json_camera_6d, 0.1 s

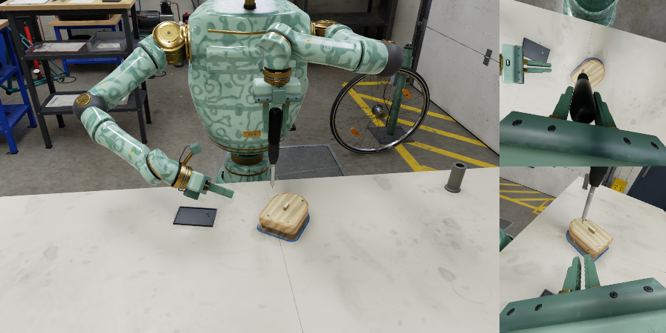R -60 73 1120, 87 34 36, 36 6 -93, 8. L 64 -105 1050, -1 85 53, 99 -5 10, 35. Camera 756, 0 -85 -53
{"right": {"position": [-0.060, 0.073, 1.120], "rotation": [0.341, -0.937, 0.076, 0.362, 0.057, -0.930], "gripper": 0.008}, "left": {"position": [0.064, -0.105, 1.050], "rotation": [-0.110, -0.523, 0.845, 0.994, -0.053, 0.097], "gripper": 0.035}}

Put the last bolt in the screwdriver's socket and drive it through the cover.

{"right": {"position": [-0.069, 0.075, 1.125], "rotation": [0.366, -0.877, 0.312, 0.520, -0.085, -0.850], "gripper": 0.009}, "left": {"position": [0.086, -0.101, 1.068], "rotation": [-0.110, -0.530, 0.841, 0.994, -0.054, 0.096], "gripper": 0.025}}
